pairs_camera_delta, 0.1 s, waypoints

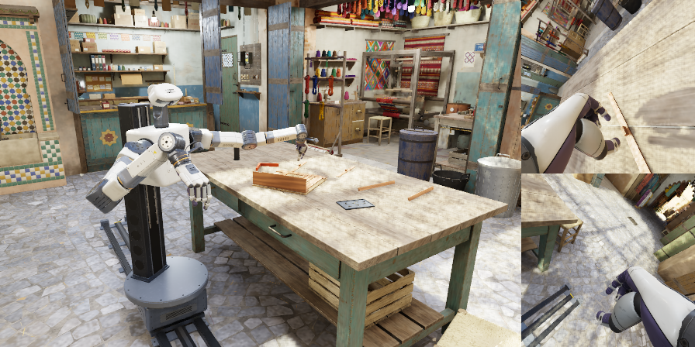R -199 101 1176, 1 96 28, 78 17 -61, 21, tips 15 22 125, 15 72 125, 7 43 75, -10 40 66, -21 39 59. L 255 -99 2300, -23 89 38, -44 26 -86, 21, tips 15 -21 124, 16 -72 125, 6 -43 74, -10 -40 66, -21 -39 60. Base. Camera 609, -1 -96 -28

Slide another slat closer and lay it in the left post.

R: position x=+0 y=+0 z=+0 rotation rx=+0.1 ry=-0.2 rz=-0.1 grip=-1 thumb thumb_x=+0 thumb_y=+0 thumb_z=+0 index index_x=+0 index_y=+0 index_z=+0 middle middle_x=+0 middle_y=+0 middle_z=+0 ring ring_x=+0 ring_y=+0 ring_z=+0 little little_x=+0 little_y=+0 little_z=+0 | L: position x=+0 y=+8 z=+3 rotation rx=+0.1 ry=-0.3 rz=-0.3 grip=-1 thumb thumb_x=+0 thumb_y=+0 thumb_z=+0 index index_x=+0 index_y=+0 index_z=+0 middle middle_x=+0 middle_y=+0 middle_z=-1 ring ring_x=+1 ring_y=+0 ring_z=+0 little little_x=+0 little_y=+0 little_z=+0 | base forward=+0 left=+0 turn_left=+0.0
